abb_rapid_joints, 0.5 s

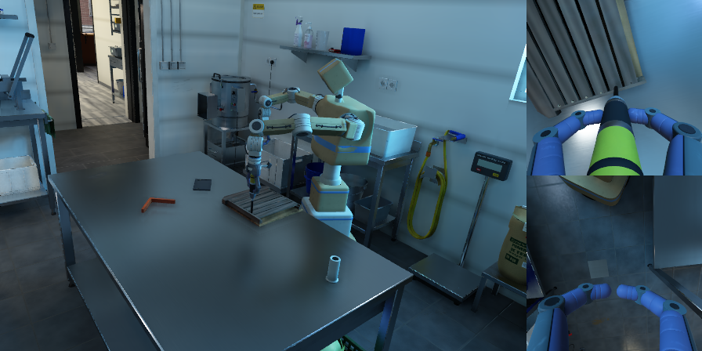R joints 100 72 -112 90 -76 3 88, 341 -520 90, 0 1 -100, 94 35 1, 6, tips 0 -12 130, 0 11 130. L joints 101 20 -128 35 -77 35 33, 516 381 149, -1 -3 -100, -29 96 -2, 25, tips 0 22 129, 0 -19 129. Torso joints 484. Base. Camera 756 2030 894, -16 -92 -37, -99 14 7
T_ROB_R: MoveAbsJ [100.1,71.7,-112.1,90.1,-75.7,2.9,87.6], vmax, fine, tool0;
T_ROB_R: g_MoveTo 5.8;
T_ROB_R: Set_thumb [0.0,-11.7,130.0];
T_ROB_R: Set_index [0.0,10.7,130.3];
T_ROB_L: MoveAbsJ [101.2,19.9,-127.9,35.2,-76.8,35.0,33.2], vmax, fine, tool0;
T_ROB_L: g_MoveTo 24.9;
T_ROB_L: Set_thumb [0.0,22.4,129.2];
T_ROB_L: Set_index [0.0,-19.1,129.4];
Set_torso [483.9];
Set_base [0.0,0.0,0.0];

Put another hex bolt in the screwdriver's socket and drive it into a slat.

T_ROB_R: MoveAbsJ [101.9,71.8,-114.1,90.6,-75.3,3.3,87.9], vmax, fine, tool0;
T_ROB_R: g_MoveTo 5.7;
T_ROB_R: Set_thumb [0.0,-11.5,129.5];
T_ROB_R: Set_index [0.0,11.0,130.4];
T_ROB_L: MoveAbsJ [104.0,21.5,-130.8,41.5,-73.6,36.3,37.6], vmax, fine, tool0;
T_ROB_L: g_MoveTo 9.9;
T_ROB_L: Set_thumb [0.0,2.3,118.3];
T_ROB_L: Set_index [0.0,10.6,109.7];
Set_torso [482.1];
